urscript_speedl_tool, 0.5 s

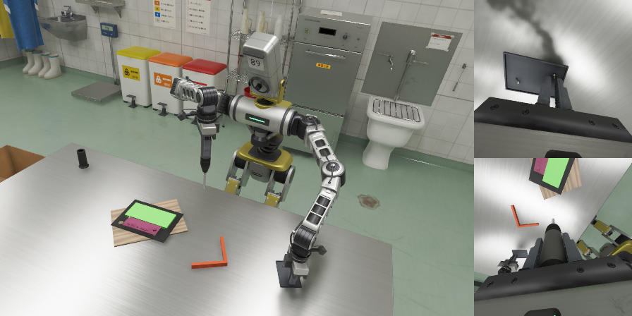R -63 619 1017, 0 100 0, -28 0 96, 38. L 282 965 746, -2 100 0, 4 0 -100, 10. Base. Camera 986, 5 53 84, 100 -9 0

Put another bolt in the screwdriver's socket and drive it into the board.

speedl(in_tool([0.000, 0.000, 0.000, 0.00, 0.00, 0.00]), a=5) # right
rq_move(191) # right
speedl(in_tool([0.003, 0.002, 0.013, 0.00, 0.00, 0.00]), a=5) # left
rq_move(232) # left
set_base([0.000, 0.000, 0.000])
